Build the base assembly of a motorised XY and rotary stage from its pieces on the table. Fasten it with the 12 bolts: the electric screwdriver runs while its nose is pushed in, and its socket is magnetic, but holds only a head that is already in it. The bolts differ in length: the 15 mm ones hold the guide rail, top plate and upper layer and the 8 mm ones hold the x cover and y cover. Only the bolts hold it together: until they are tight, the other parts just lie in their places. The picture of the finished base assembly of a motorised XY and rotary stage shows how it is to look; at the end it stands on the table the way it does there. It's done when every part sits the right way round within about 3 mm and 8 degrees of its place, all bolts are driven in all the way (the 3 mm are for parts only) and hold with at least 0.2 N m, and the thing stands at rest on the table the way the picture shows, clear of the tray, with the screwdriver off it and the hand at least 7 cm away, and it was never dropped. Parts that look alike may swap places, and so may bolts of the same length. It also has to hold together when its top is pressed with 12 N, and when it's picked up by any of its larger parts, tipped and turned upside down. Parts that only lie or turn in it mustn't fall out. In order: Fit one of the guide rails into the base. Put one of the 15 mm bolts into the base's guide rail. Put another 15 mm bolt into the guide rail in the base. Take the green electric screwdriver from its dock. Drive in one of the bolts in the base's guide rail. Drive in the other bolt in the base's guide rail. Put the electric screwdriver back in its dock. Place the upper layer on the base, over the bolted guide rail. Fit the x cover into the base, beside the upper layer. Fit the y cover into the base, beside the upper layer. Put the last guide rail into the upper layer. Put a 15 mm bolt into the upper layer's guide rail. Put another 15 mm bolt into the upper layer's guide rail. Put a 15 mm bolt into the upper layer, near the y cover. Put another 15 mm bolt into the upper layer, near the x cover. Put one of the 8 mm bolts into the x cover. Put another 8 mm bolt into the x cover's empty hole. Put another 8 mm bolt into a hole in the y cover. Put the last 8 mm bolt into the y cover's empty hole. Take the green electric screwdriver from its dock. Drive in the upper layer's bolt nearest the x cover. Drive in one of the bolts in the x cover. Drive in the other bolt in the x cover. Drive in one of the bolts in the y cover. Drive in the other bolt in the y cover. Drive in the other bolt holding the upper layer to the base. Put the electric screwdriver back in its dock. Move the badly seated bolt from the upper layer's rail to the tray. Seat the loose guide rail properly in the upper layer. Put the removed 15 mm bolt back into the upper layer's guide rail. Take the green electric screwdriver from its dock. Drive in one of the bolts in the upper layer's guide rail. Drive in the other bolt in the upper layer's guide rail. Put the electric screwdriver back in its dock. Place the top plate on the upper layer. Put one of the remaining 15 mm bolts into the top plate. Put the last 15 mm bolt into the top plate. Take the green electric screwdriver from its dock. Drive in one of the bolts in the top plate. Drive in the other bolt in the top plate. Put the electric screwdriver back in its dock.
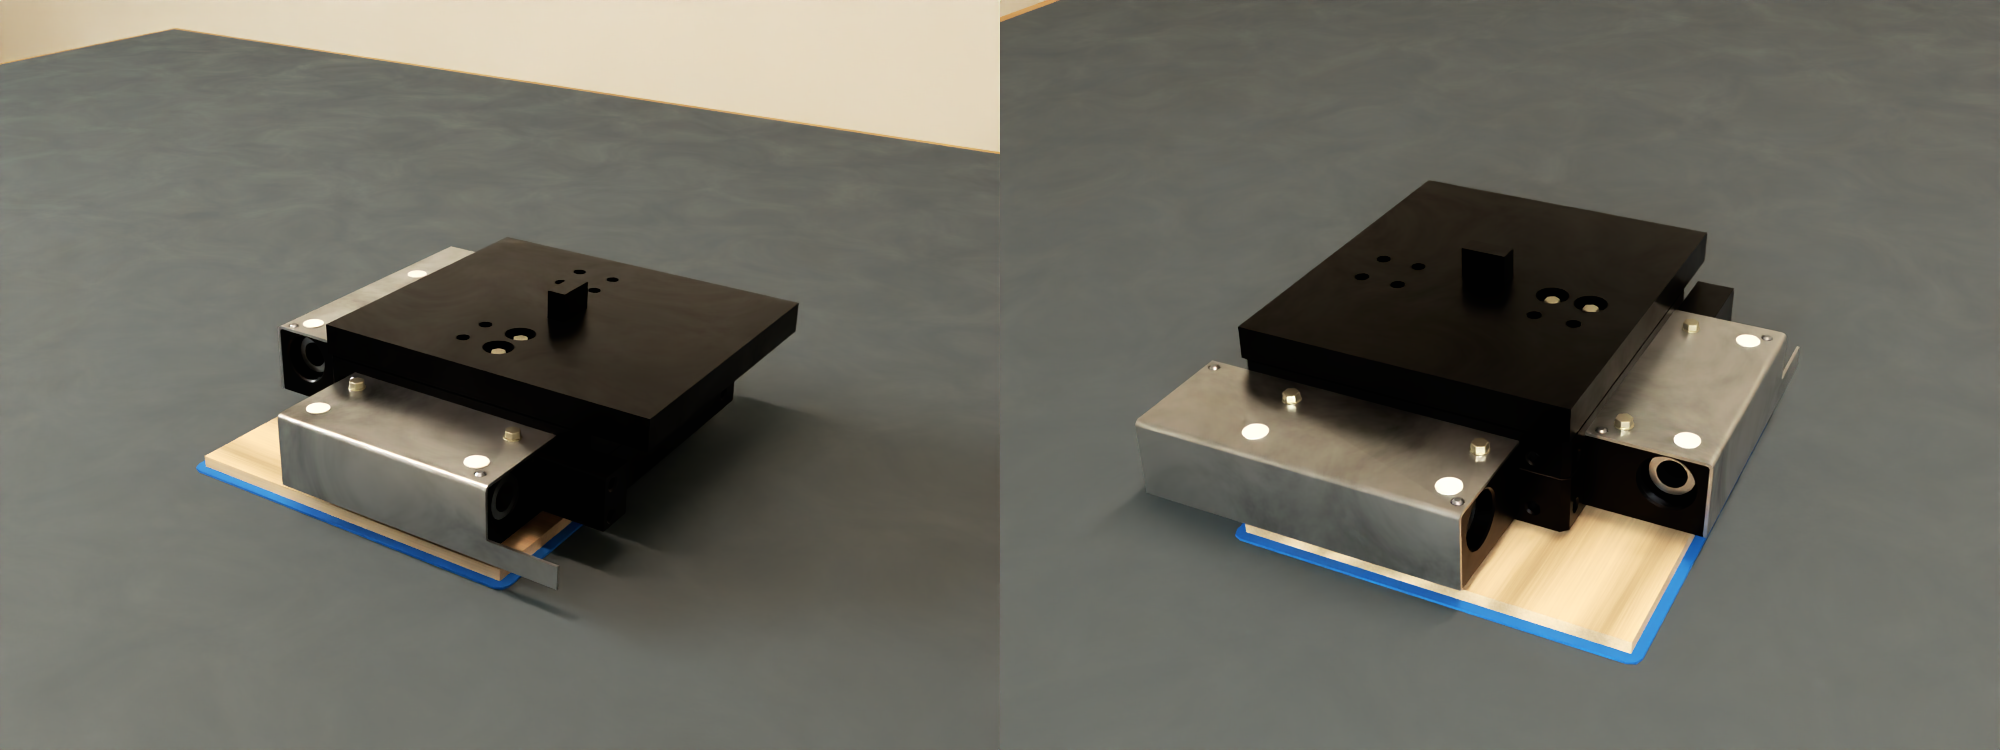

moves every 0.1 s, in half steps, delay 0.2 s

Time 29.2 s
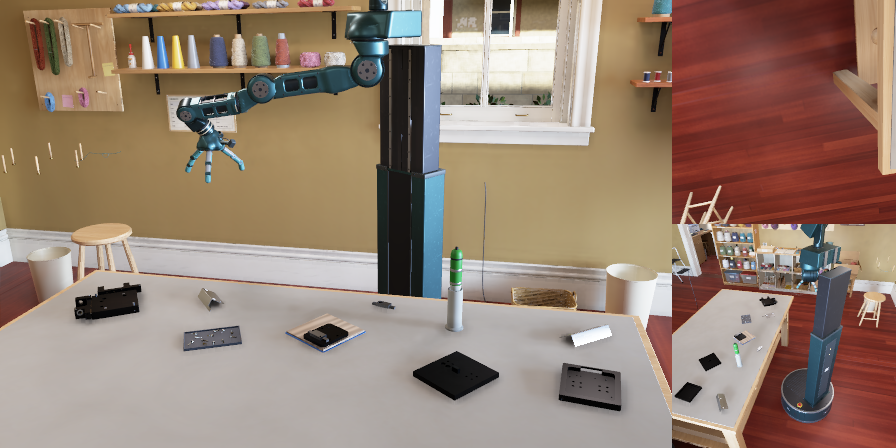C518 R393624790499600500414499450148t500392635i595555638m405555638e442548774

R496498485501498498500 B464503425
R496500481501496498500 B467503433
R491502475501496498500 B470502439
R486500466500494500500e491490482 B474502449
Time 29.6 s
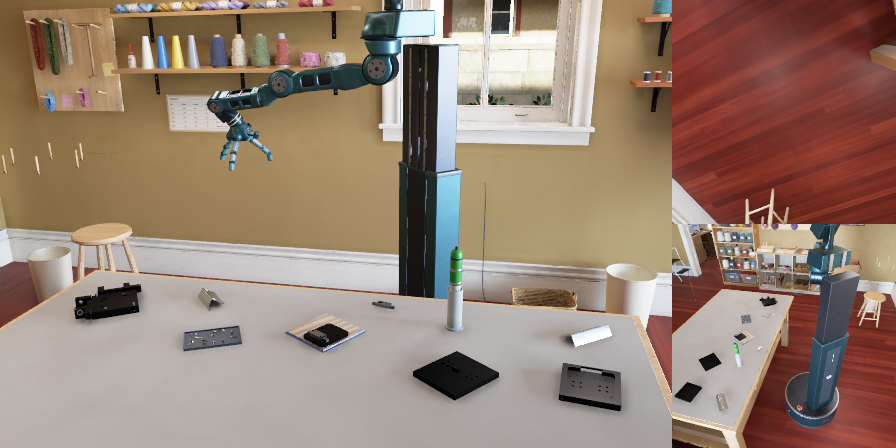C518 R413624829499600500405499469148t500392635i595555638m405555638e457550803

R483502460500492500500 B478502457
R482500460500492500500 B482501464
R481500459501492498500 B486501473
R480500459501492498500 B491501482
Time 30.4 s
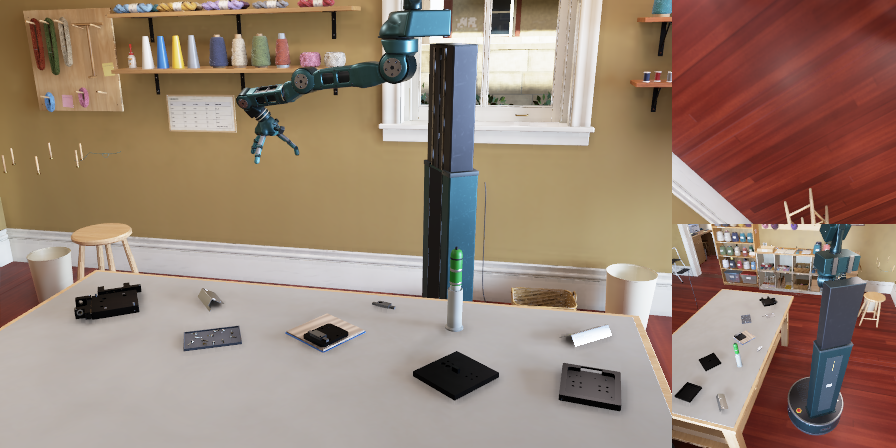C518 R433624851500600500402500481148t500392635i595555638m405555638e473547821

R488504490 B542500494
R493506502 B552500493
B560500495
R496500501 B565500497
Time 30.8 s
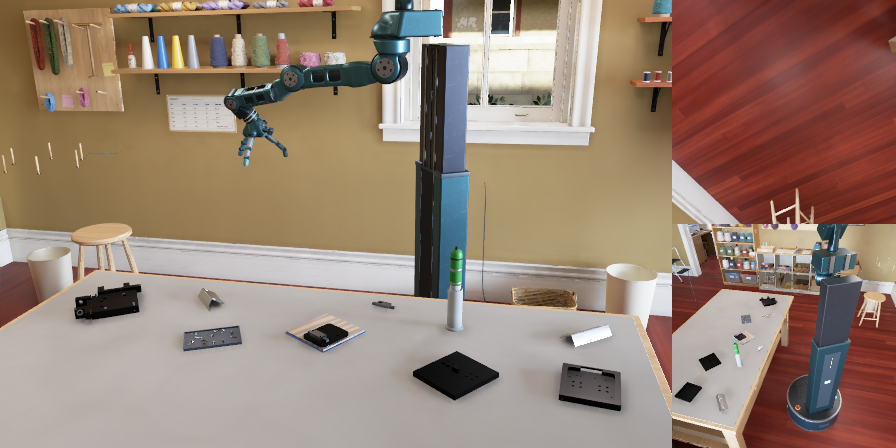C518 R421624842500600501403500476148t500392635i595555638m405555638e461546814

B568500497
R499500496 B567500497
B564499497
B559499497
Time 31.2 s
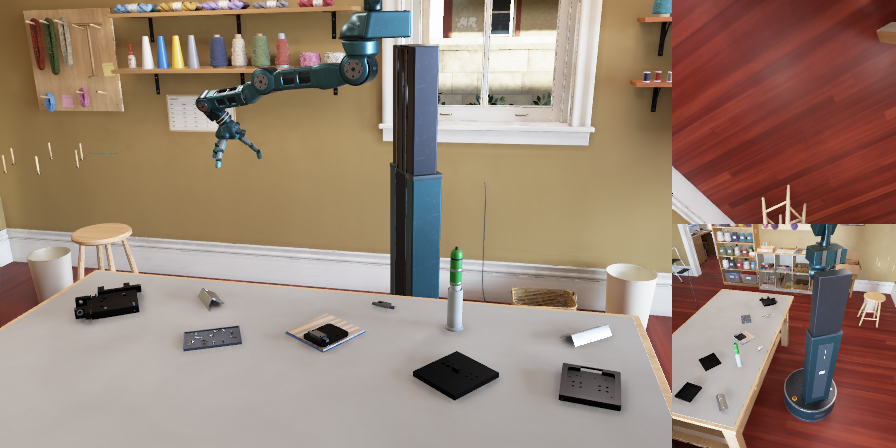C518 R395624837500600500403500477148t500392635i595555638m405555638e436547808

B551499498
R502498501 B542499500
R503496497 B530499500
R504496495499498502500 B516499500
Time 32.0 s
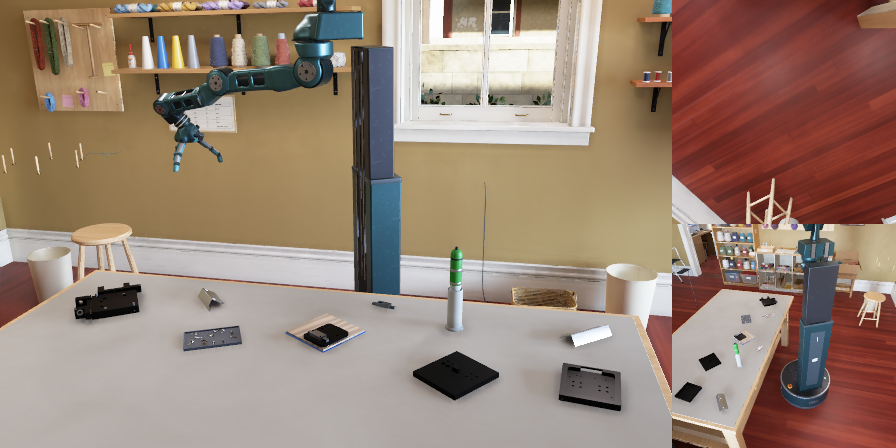C518 R362625828500600500403500477148t500392635i595555638m405555638e404545801

R466508433501486498500 B531501556
R472508432501488498500 B537502567
R484500441500490500500 B541502574
R498496454500492500500 B544503577
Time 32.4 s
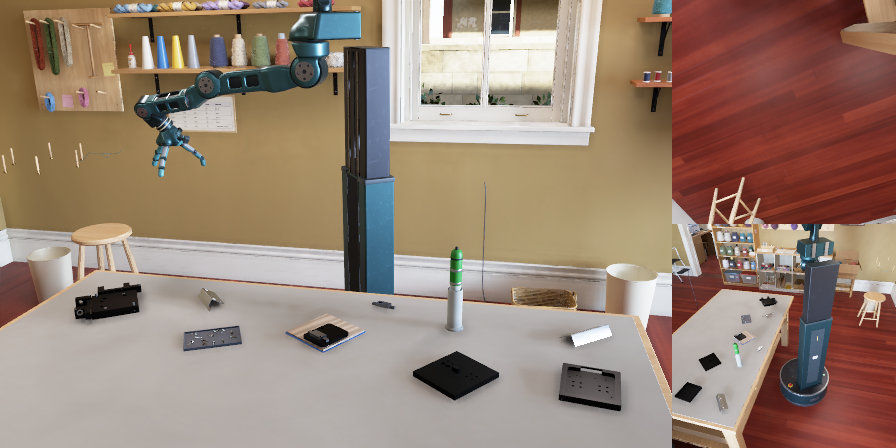C518 R348624802500600500408500460148t500392635i595555638m405555638e392546782

R502496471500494500500 B544503578
R502500482 B543503576
R500502497 B540502570
R498502512500502500500 B535502563
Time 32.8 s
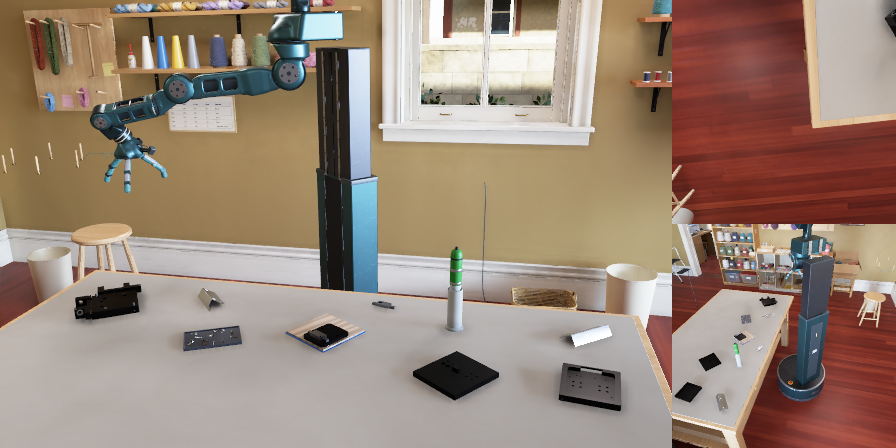C518 R329624752500600500423501437148t500392635i595555638m405555638e377546746

R498498530499506501500 B530502553
R498496542499508501500 B523501540
R496494556499510501500 B514501523
R491496570500512500500
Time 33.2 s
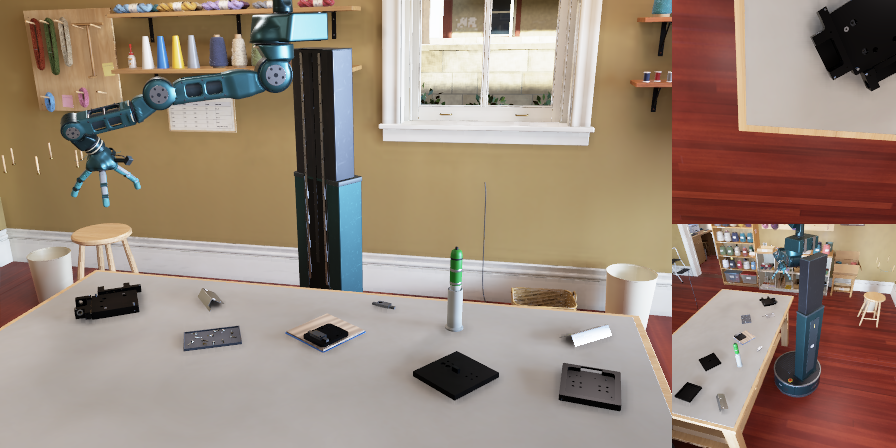C518 R320625717501600501435501424148t500392635i595555638m405555638e370546720

R490498573499514501500
R492498560498512501500
R496498535
R499500511
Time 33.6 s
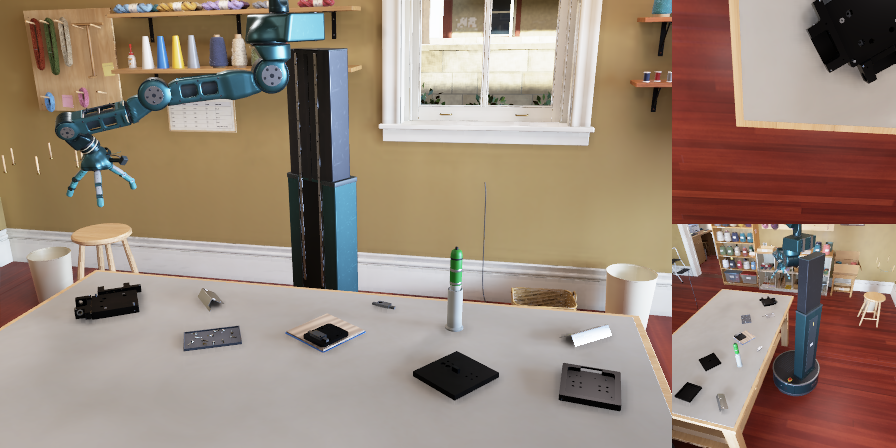C518 R317624721500600500432501427148t500392635i595555638m405555638e367546721

hold
hold
R500500500
hold
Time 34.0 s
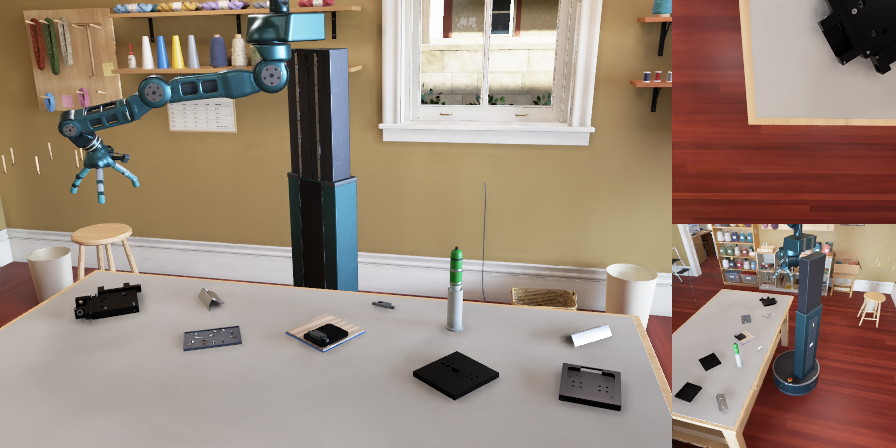C518 R317624726500600500430500429148t500392635i595555638m405555638e366545724

hold
hold
hold
hold
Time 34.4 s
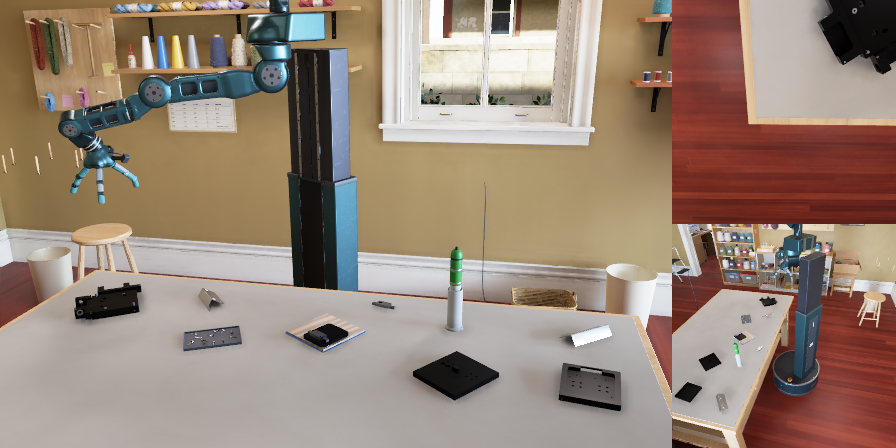C518 R317624726500600500430500429148t500392635i595555638m405555638e366545724

hold
hold
hold
hold
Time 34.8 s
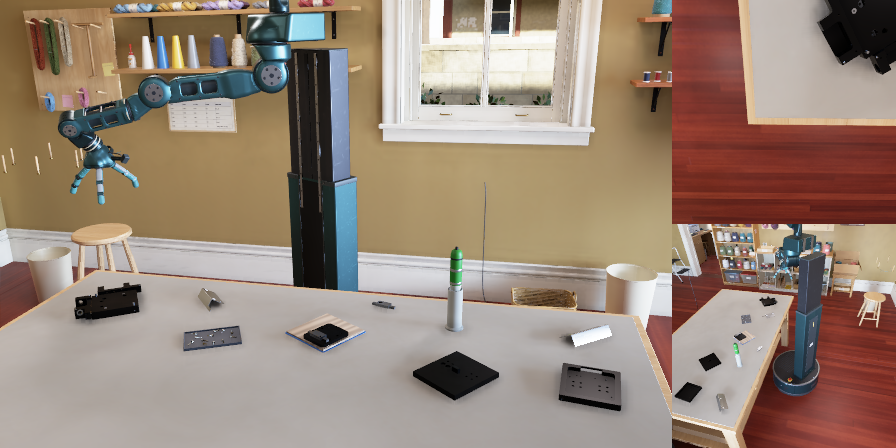C518 R317624726500600500430500429148t500392635i595555638m405555638e366545724

hold
hold
hold
hold
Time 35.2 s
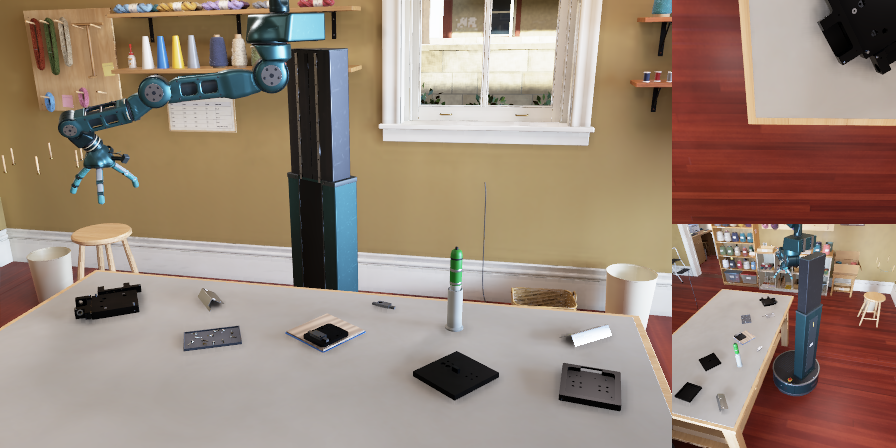C518 R317624726500600500430500429148t500392635i595555638m405555638e366545724

hold
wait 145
R500502500
R500510500
R500524500e500524500
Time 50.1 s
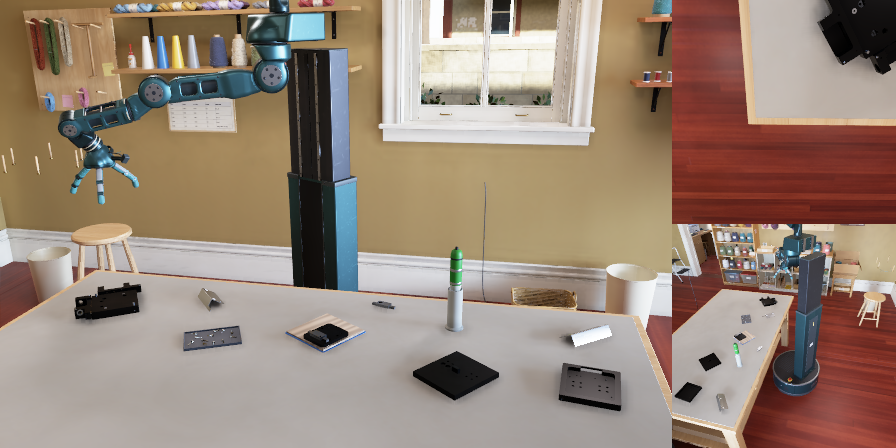C518 R317624726500600500430500429148t500392635i595555638m405555638e366545724

R500540500e500536500
R500552500e497548500
R499560498e500560500
R500566500e500566500
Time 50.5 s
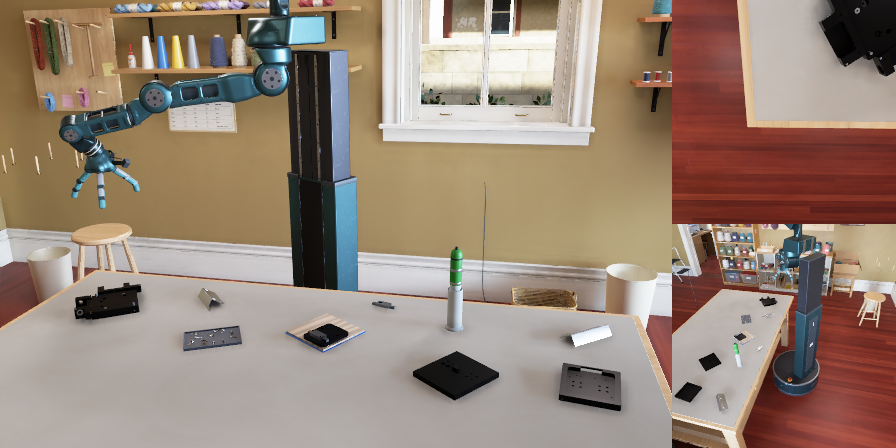C518 R317629726500600500430500429148t500392635i595555638m405555638e366550724

R500568500e497568500
R500568500e497566500
R497564500e496562498
R497554500e494552500
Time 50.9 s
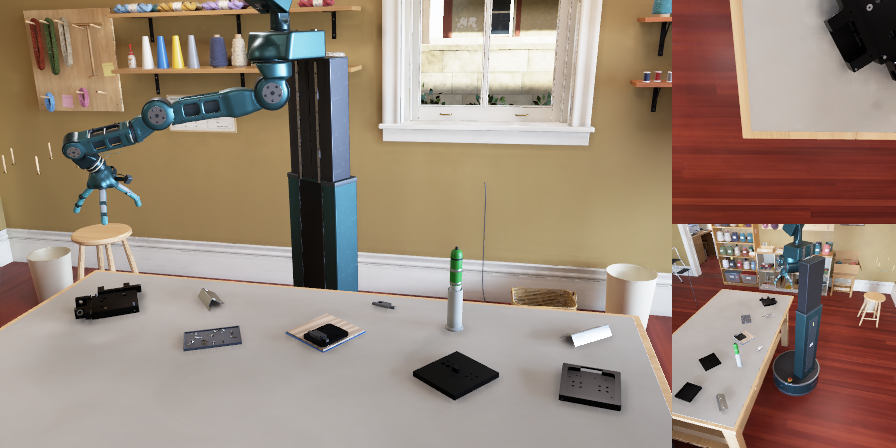C518 R317642726499600500430500429148t500392635i595555638m405555638e367563724

R497542500e493540498
R499526498e493524498
R500512500e493510498
R500502500
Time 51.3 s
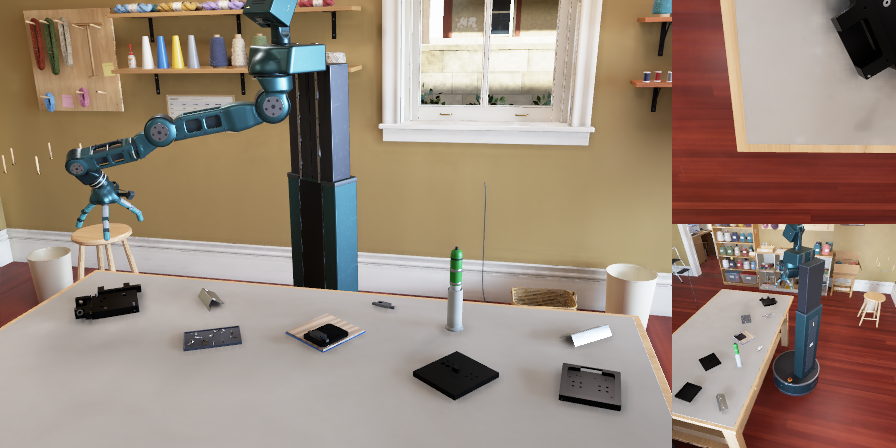C518 R317654726499600500430499429148t500392635i595555638m405555638e367575724

hold
hold
hold
hold
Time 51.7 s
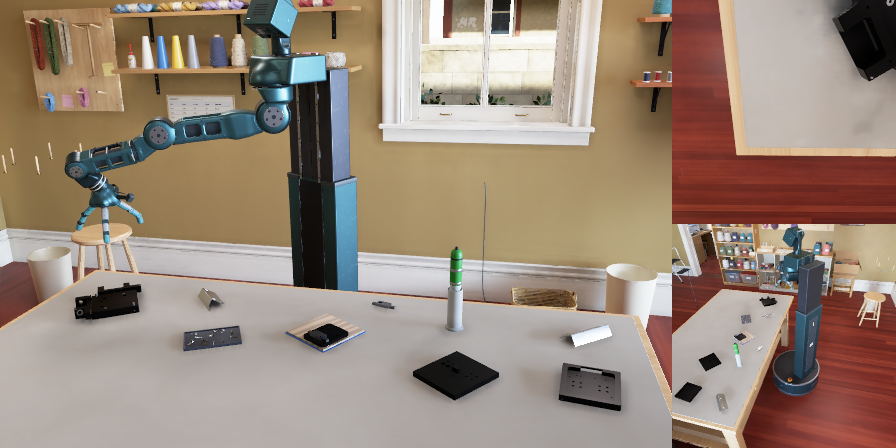C518 R317655726500600500430500429148t500392635i595555638m405555638e366576724

hold
R497502497500502503500
R492504494500506506500
R485508489501512510500
R480514486499516514500
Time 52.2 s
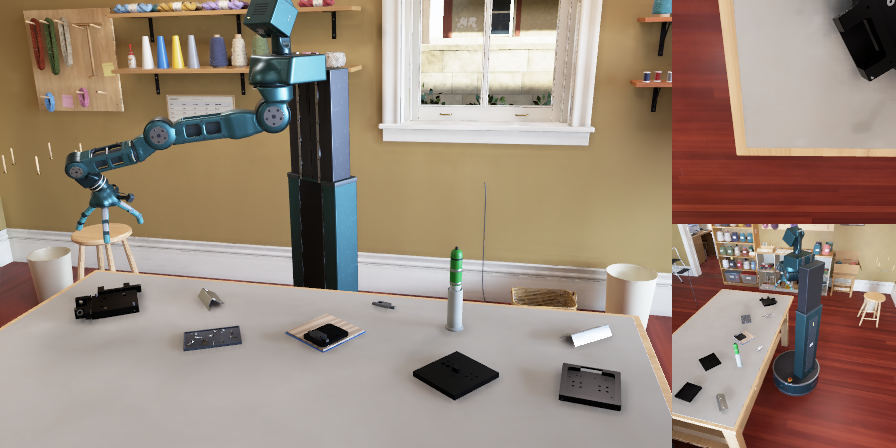C518 R317655726499600500429499429148t500392635i595555638m405555638e366576724

R473516481499522520500e503514495
R469516477499528523500
R466516474498534525500
R464518471497540527500
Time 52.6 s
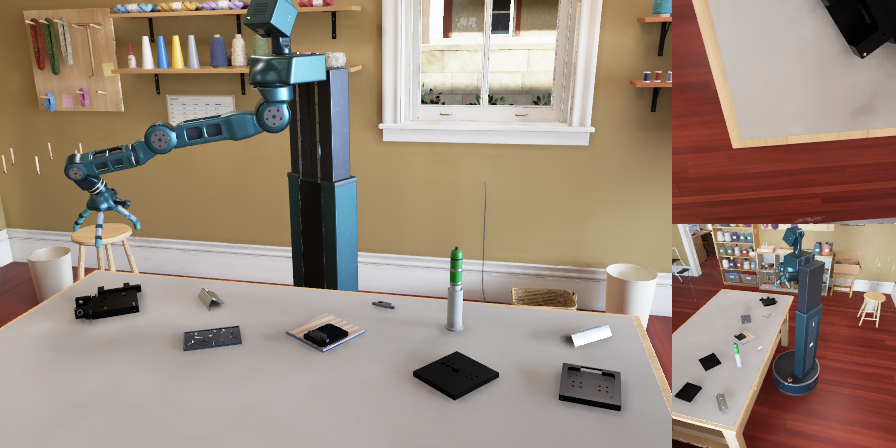C518 R312657723490599500422492438148t500392635i595555638m405555638e367579723

R462518469494544529500
R464518468492550531500
R469514468491554529500e516542491
R478516466490558528500
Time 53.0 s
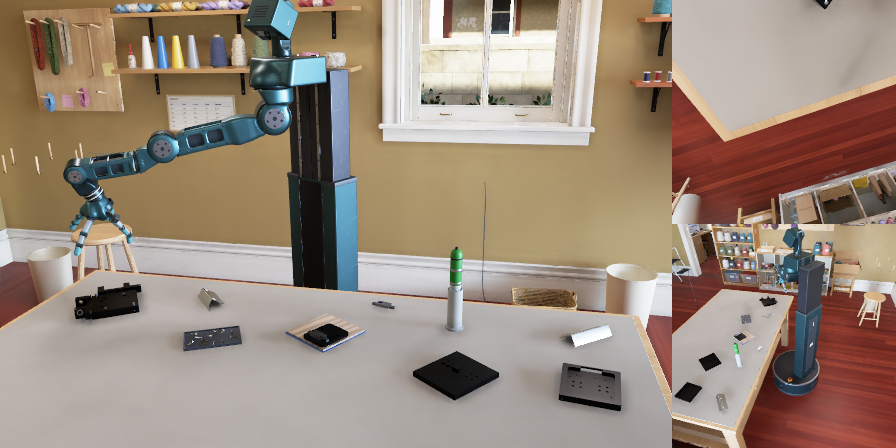C518 R305661717472596504411476461148t500392635i595555638m405555638e368586721

R484514466487562525500
R494516466483566520500
R502514466480568517500
R512516463479566513500
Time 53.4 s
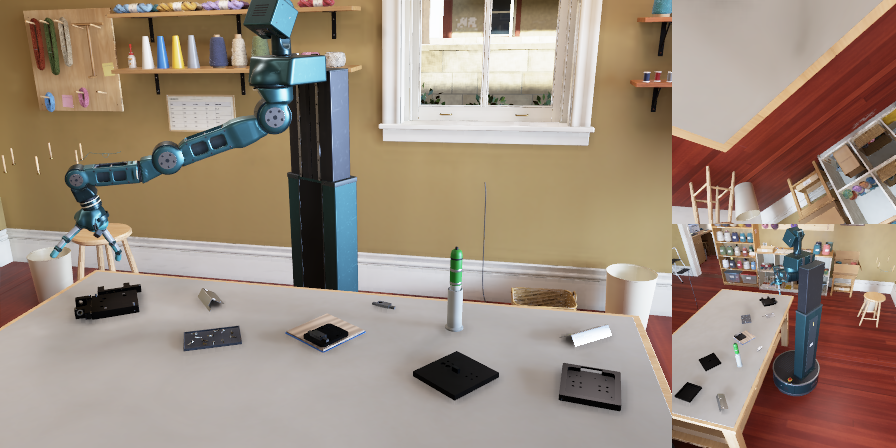C518 R299664711457590513410457501148t500392635i595555638m405555638e371595719

R522516462477566507500
R532516458476566503500
R541514459475564498500
R548514455473560494500
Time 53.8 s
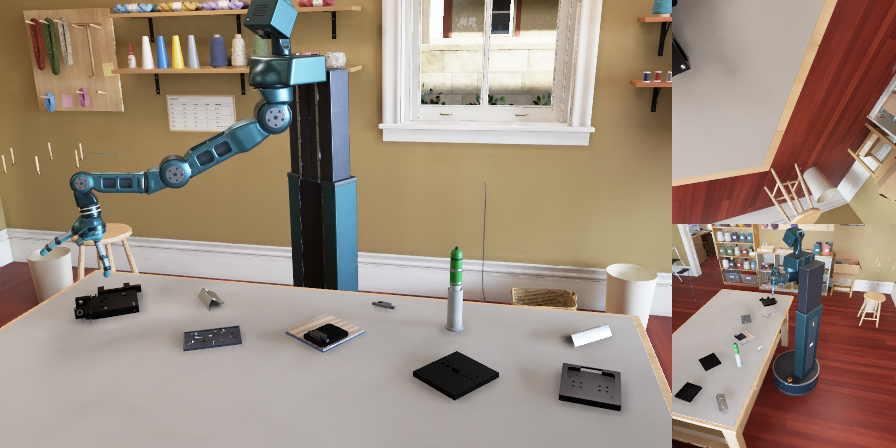C518 R301667703457588521426453548148t500392635i595555638m405555638e376605717

R553512454472556490500
R554510452474552486500
R555508454474548483500
R557504455476542481500
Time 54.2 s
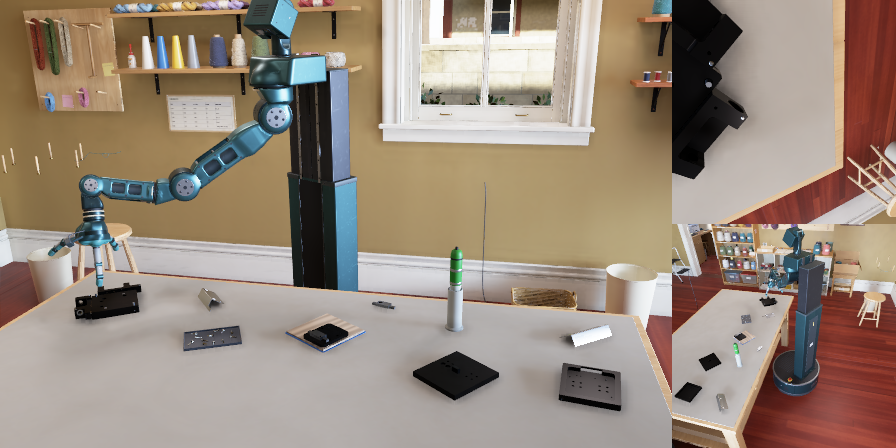C518 R311670694470593520453467582148t500392635i595555638m405555638e383615717

R554502458478536482500
R549498462481532482500
R543498467483526483500
R536498471485520486500
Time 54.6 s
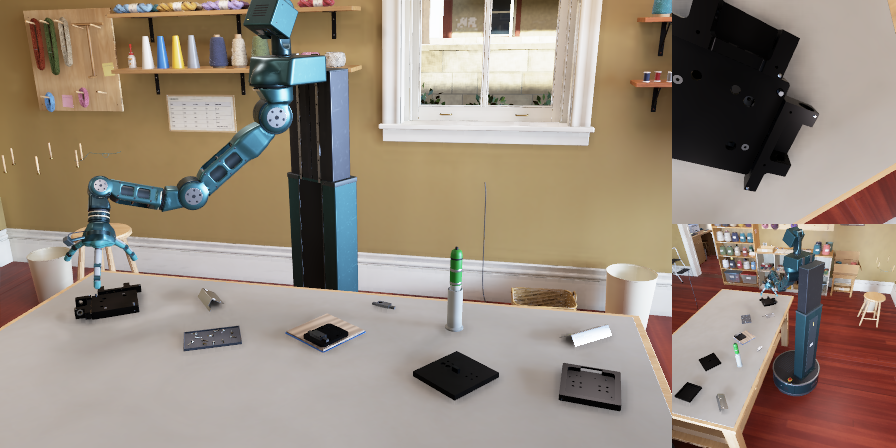C518 R323671684487599511478486597148t500392635i595555638m405555638e388622716

R528498478489514488500
R521498484492510491500
R512498492496506495500
hold
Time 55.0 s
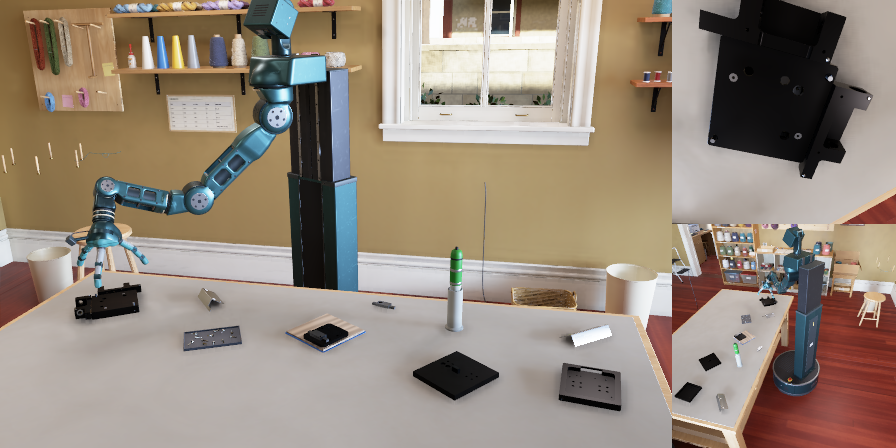C518 R331670678498600502493498600148t500392635i595555638m405555638e391625717

hold
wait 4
Rt500502502i498499500m502499500
R500514500t500506505i495497502m505497502
R502530499t500507506i494497503m506497503
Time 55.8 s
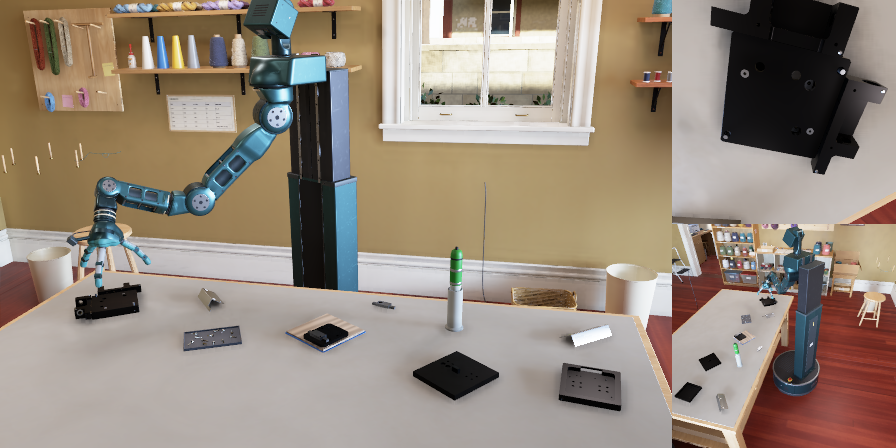C518 R332670677500600500496500600148t500392635i595555638m405555638e392626717

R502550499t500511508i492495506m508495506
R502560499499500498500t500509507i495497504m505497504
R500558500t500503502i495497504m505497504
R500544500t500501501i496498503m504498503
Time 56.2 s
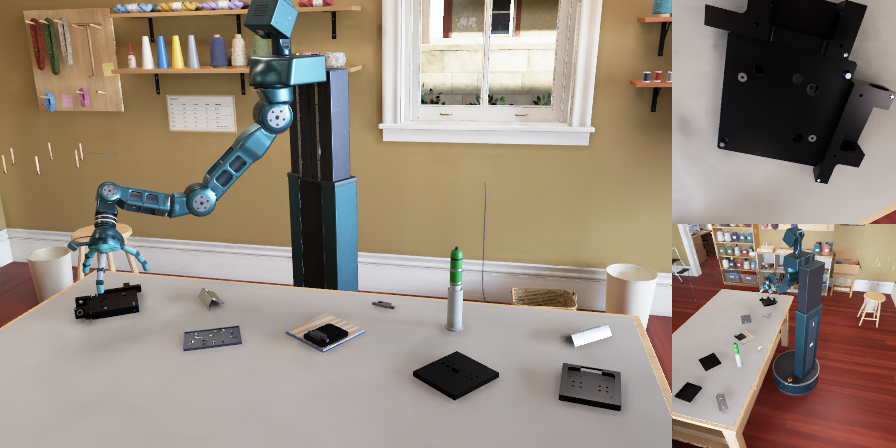C518 R332675676500600500496500600148t500400642i588551641m412551641e393627717

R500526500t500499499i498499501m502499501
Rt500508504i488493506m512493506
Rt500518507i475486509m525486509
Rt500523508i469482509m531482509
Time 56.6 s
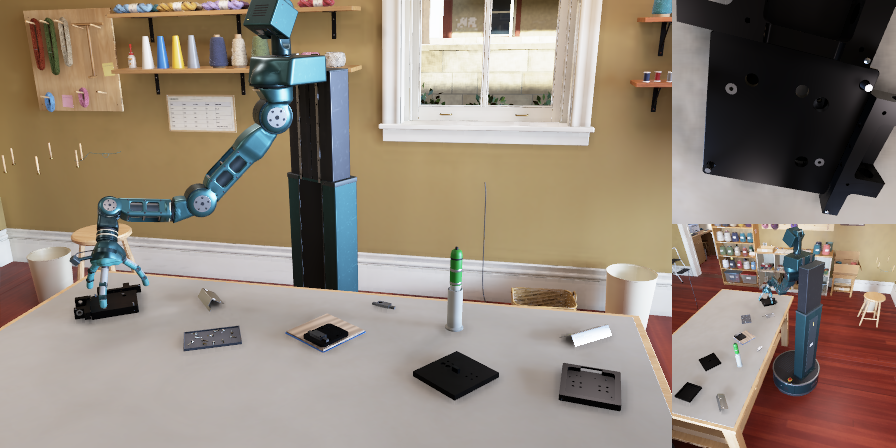C518 R332685676501600500496500600148t500404645i583548645m417548645e393627717

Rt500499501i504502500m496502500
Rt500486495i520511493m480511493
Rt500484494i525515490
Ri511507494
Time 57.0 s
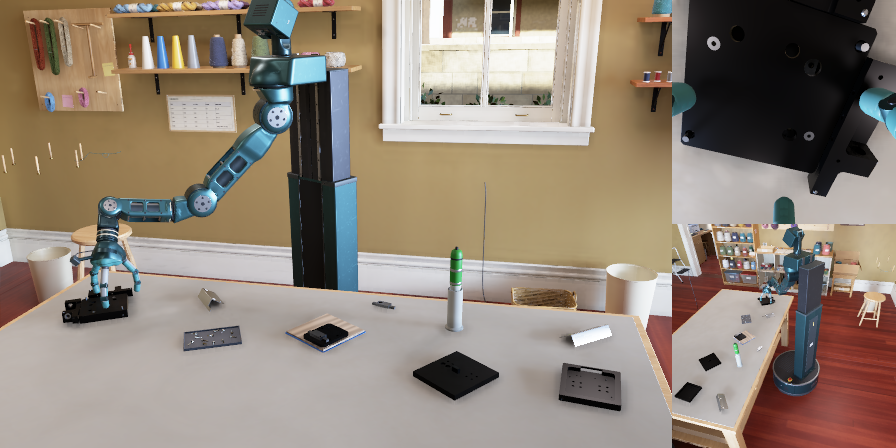C518 R332685676500600500496500600127t500422652i561535654m441534655e393627717

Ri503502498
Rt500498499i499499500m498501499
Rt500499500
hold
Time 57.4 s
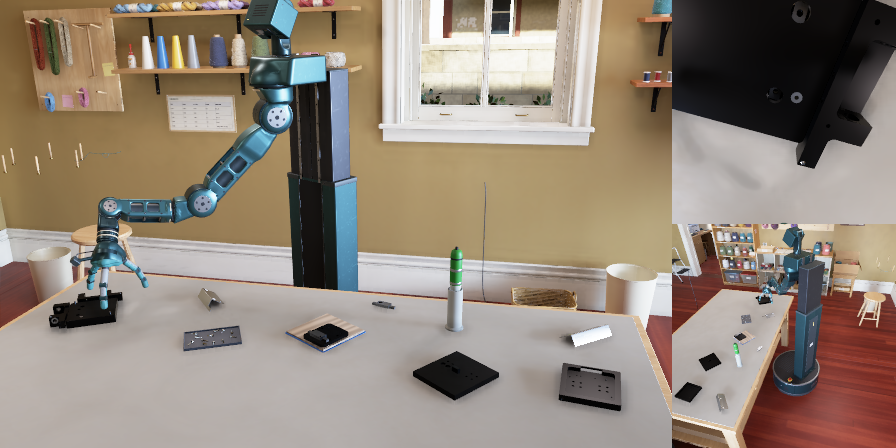C518 R332685676501600500496500600148t500406646i583548646m419547647e393627717

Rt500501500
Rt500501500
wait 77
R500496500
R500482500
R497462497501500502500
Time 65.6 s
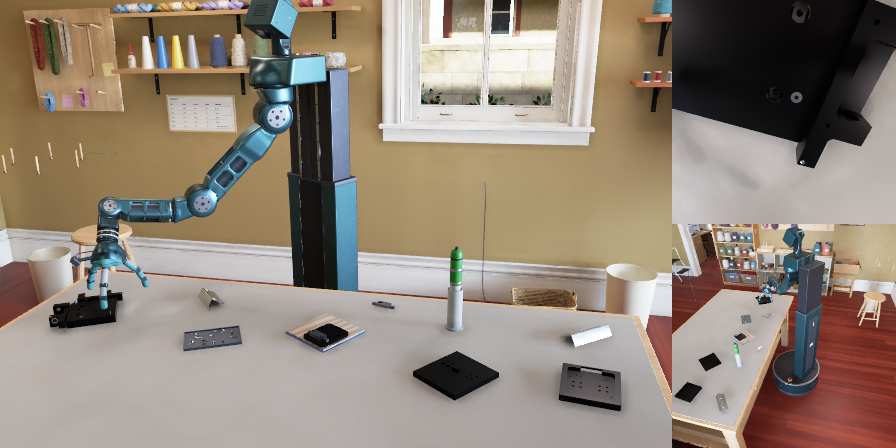C518 R332685676501600500496500600148t500406646i582547646m418547647e393627717

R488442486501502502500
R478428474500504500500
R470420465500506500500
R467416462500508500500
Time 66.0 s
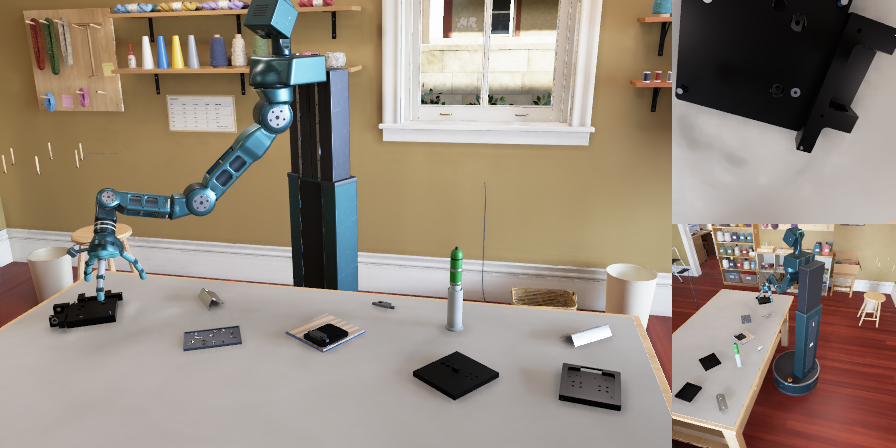C518 R331676675500600500497500600148t500406646i582547646m418547647e392626716

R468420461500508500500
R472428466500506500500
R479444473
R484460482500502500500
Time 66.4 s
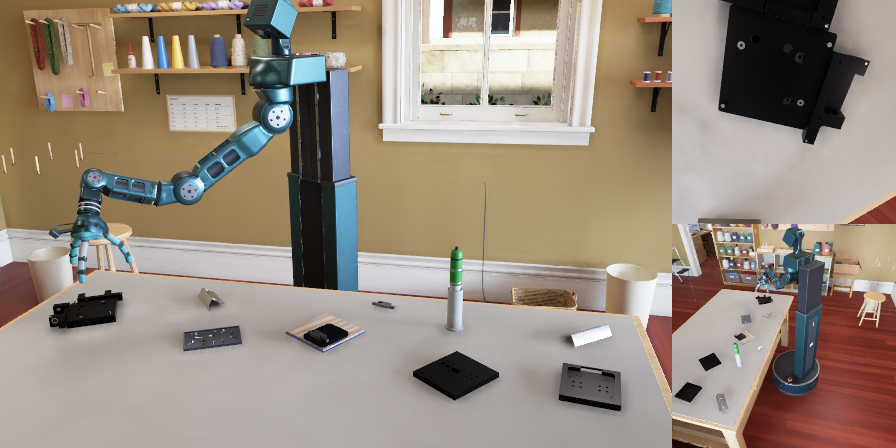C518 R324660667500600500502500600148t500406646i582547646m418547647e385616711

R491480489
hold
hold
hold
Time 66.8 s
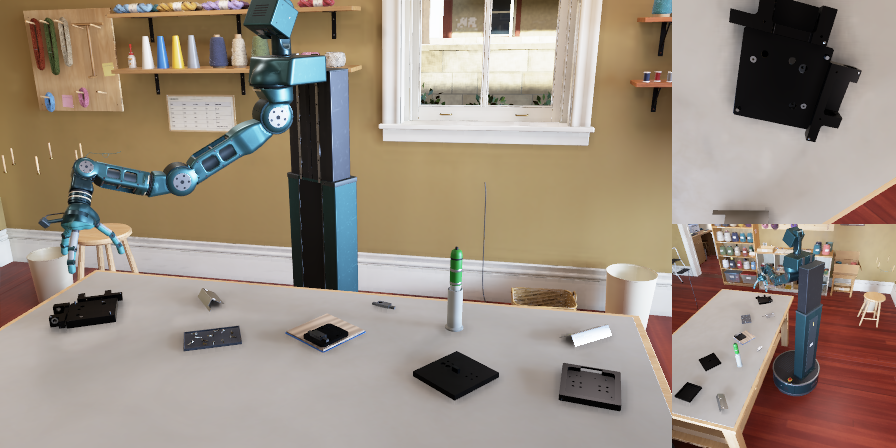C518 R322653664500600500503500600148t500406646i582547646m418547647e381608708

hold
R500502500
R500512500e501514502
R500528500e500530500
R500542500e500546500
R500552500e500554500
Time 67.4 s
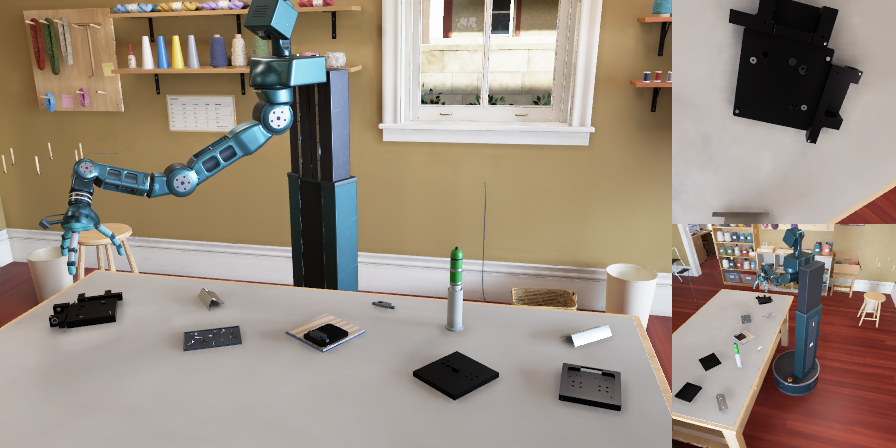C518 R322655664500600500503500600148t500406646i582547646m418547647e381609708

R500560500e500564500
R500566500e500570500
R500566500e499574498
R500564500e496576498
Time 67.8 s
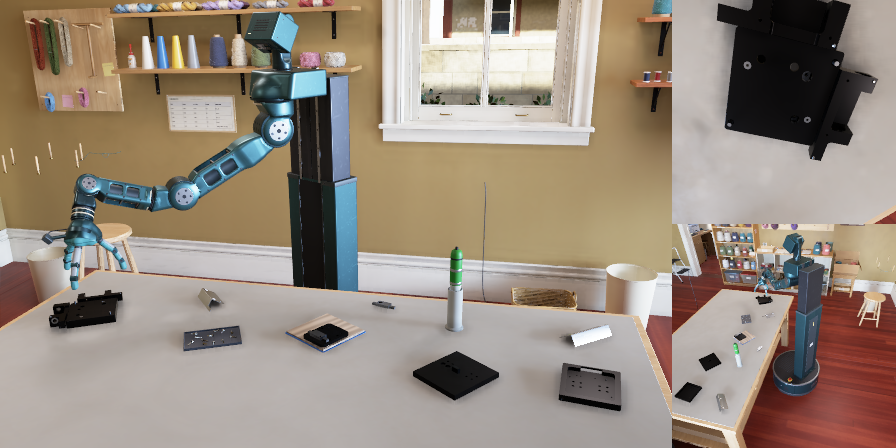C518 R322666664500600500503500600148t500406646i582547646m418547647e382619708

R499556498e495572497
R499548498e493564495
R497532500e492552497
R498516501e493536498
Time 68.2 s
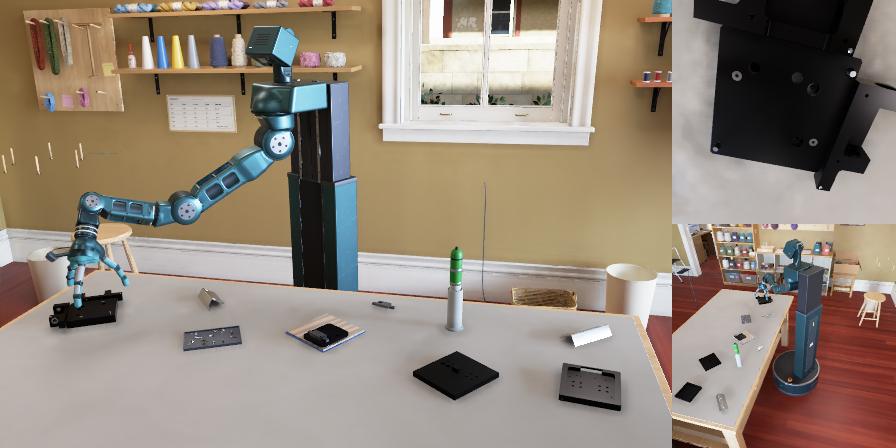C518 R322679664499600500503500600148t500406646i582547646m418547647e382630708

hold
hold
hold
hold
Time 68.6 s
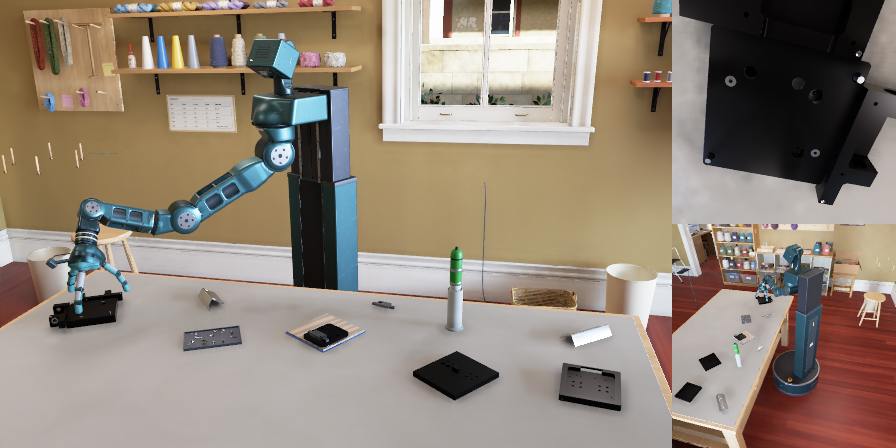C518 R322682664500600500503500600148t500406646i582547646m418547647e381637708

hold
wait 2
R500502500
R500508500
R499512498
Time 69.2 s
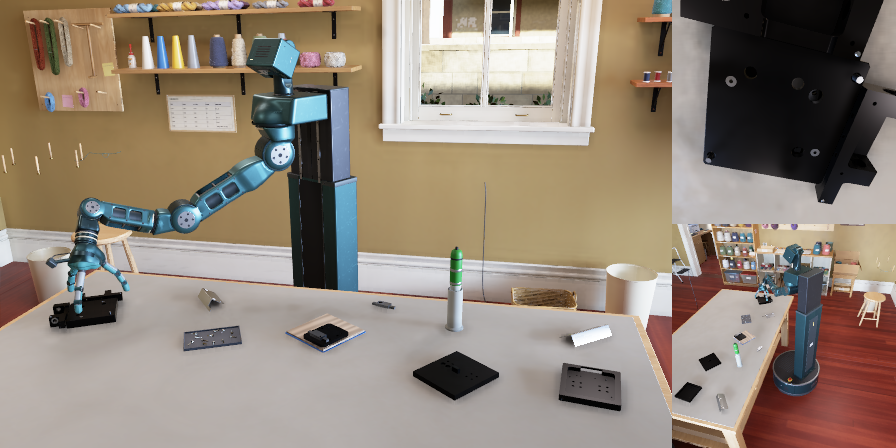C518 R322682664500600500503500600148t500406646i582547646m418547647e381637708

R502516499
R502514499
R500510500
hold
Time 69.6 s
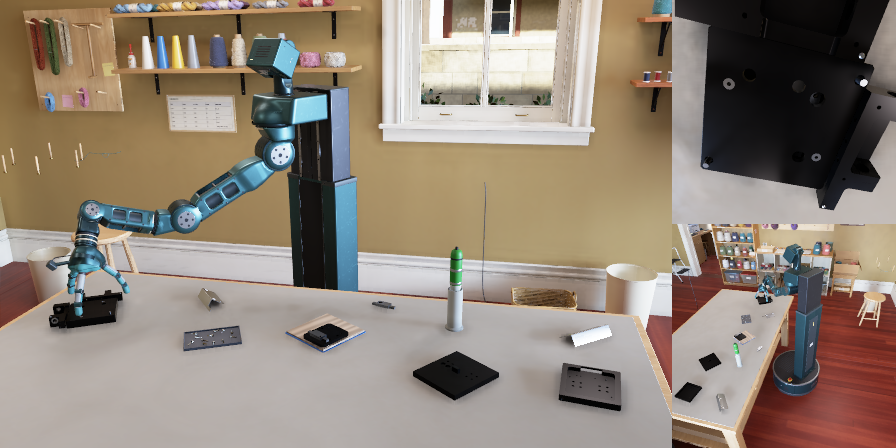C518 R322684664500600500503500600148t500406646i582547646m418547647e382637708

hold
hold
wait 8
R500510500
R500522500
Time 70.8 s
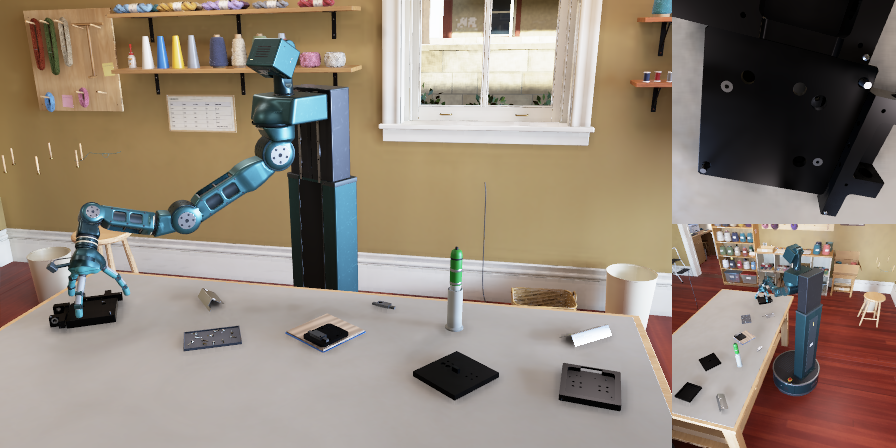C518 R322685664500600500503500600148t500406646i582547646m418547647e382637708

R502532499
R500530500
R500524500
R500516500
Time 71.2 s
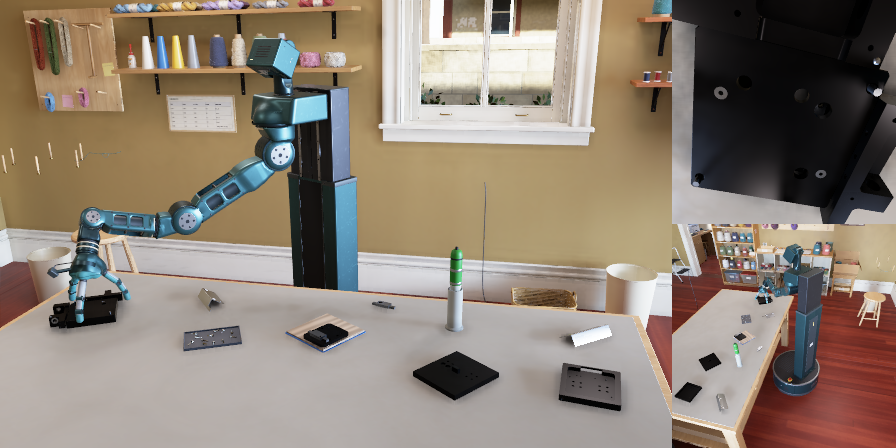C518 R322690664500600500503500600148t500406646i582547646m418547647e382638708

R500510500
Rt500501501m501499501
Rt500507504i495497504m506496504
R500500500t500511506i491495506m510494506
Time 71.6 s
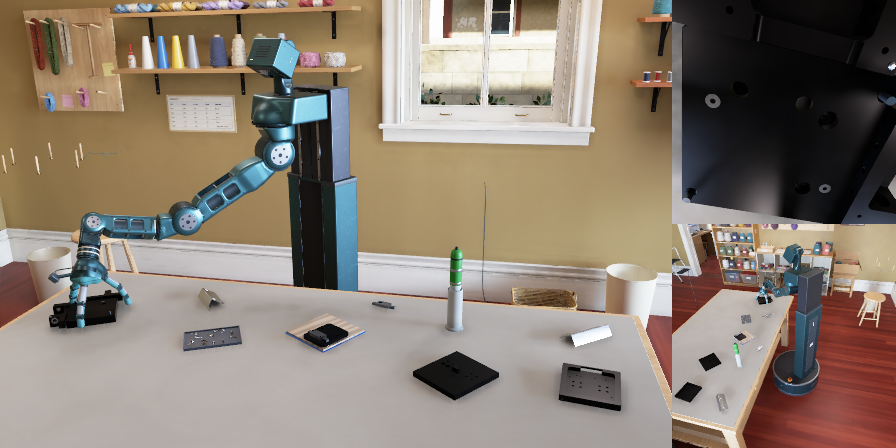C518 R322693664500600500503500600148t500406646i582547646m418547647e382639708

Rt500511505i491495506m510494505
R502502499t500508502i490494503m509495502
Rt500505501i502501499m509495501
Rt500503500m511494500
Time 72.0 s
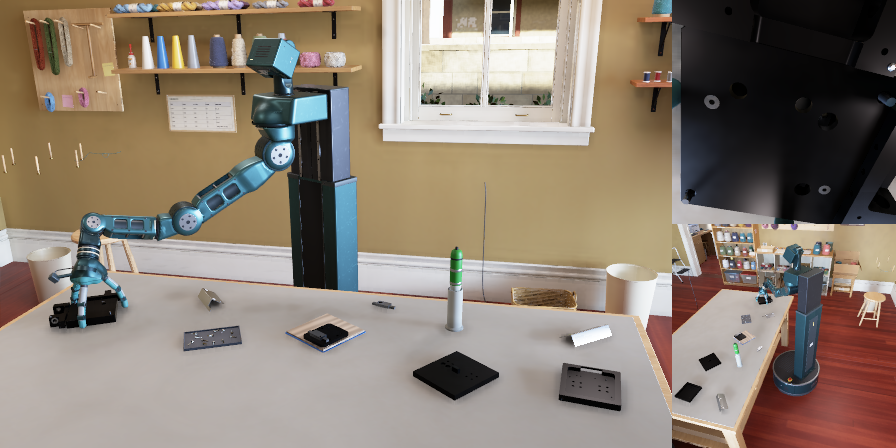C518 R321693664500600500503500600148t500417652i575543651m428541652e382639708

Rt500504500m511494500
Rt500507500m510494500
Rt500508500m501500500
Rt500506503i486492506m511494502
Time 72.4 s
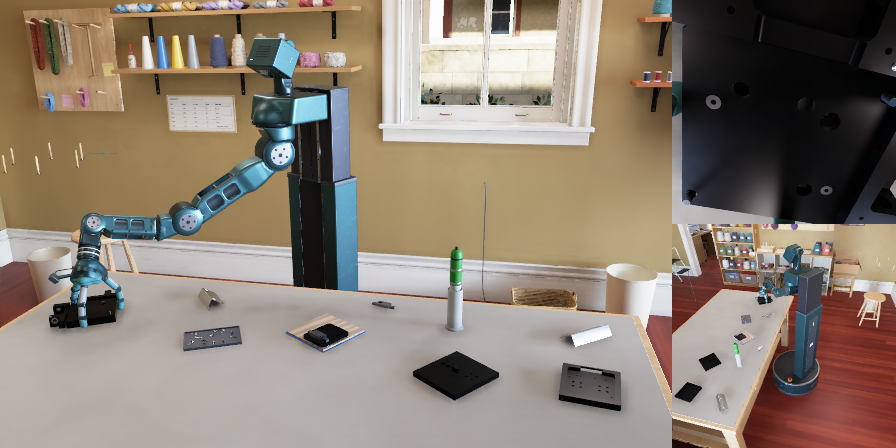C518 R322693664500600500503500600141t500422652i578545649m440535652e382639708

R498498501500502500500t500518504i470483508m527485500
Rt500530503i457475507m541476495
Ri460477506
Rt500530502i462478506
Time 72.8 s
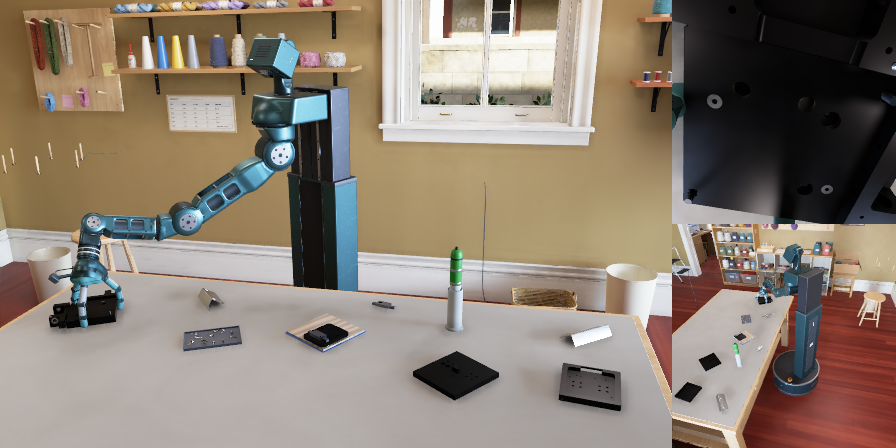C518 R322693664500600500503500600135t500424653i574543651m442534653e382639708

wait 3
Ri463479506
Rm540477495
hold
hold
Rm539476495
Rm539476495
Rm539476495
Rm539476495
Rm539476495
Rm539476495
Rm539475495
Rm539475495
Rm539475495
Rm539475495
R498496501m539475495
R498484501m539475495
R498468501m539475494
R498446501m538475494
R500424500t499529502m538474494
